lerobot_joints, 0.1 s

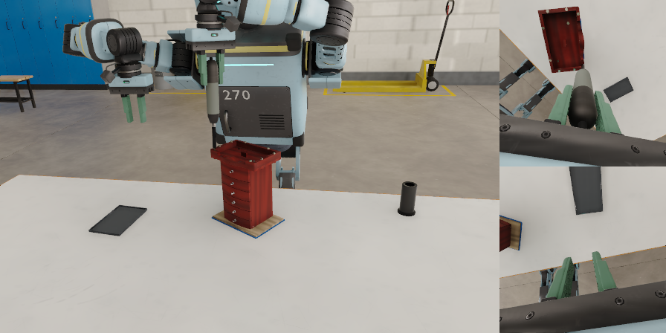R joints 144 59 -105 120 -73 91 -121, 420 -271 271, 0 1 -100, 1 -100 -1, 29. L joints 138 7 -81 79 -72 103 -64, 476 -24 389, 3 -3 -100, 64 -76 4, 32. Torso joints 409. Base. Camera 1450 275 575, -90 -20 -38, -20 98 -4
{"right_j1.pos": 144.4, "right_j2.pos": 59.1, "right_j3.pos": -105.1, "right_j4.pos": 120.3, "right_j5.pos": -73.1, "right_j6.pos": 90.6, "right_j7.pos": -120.9, "right_grip.pos": 27, "left_j1.pos": 138.2, "left_j2.pos": 6.8, "left_j3.pos": -81.1, "left_j4.pos": 78.7, "left_j5.pos": -71.8, "left_j6.pos": 102.6, "left_j7.pos": -64.2, "left_grip.pos": 29, "t1.pos": 408.6, "forward.pos": 0.0, "left.pos": 0.0, "turn_left.pos": 0.0}

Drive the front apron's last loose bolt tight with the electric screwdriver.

{"right_j1.pos": 144.4, "right_j2.pos": 59.0, "right_j3.pos": -105.1, "right_j4.pos": 120.2, "right_j5.pos": -73.0, "right_j6.pos": 90.6, "right_j7.pos": -121.0, "right_grip.pos": 27, "left_j1.pos": 137.8, "left_j2.pos": 6.8, "left_j3.pos": -81.4, "left_j4.pos": 79.0, "left_j5.pos": -72.0, "left_j6.pos": 102.4, "left_j7.pos": -64.1, "left_grip.pos": 20, "t1.pos": 408.5, "forward.pos": -0.1, "left.pos": 0.0, "turn_left.pos": 0.0}
